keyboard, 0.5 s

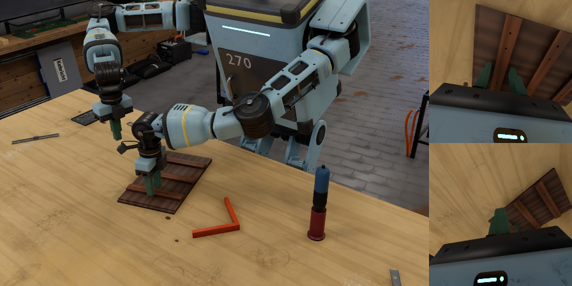R -326 682 1250, 0 100 0, 77 0 64, 0. L -209 801 1136, -1 100 0, 35 0 94, 38. Base. Camera 836, -2 50 87, 100 3 0

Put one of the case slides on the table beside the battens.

L> d40 r63 s26 e5
